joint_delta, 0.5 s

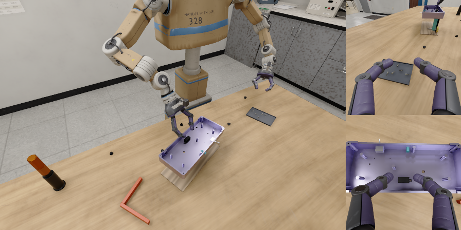R joints 36 55 -41 91 -48 -24 165, 511 -366 176, 58 20 -79, 32 -95 -1, 38, tips 0 -27 146, 0 27 146. L joints 15 52 -52 84 -9 25 127, 418 222 140, 55 -78 -31, -82 -57 0, 39, tips 0 28 146, 0 -27 147. Torso joints 606. Base. Camera 911 -651 717, -65 35 -68, 49 87 -2

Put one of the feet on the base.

R500500500499500500500501t500500500i500500500 L334496526511629513459470t500489497i500517496 B500500500
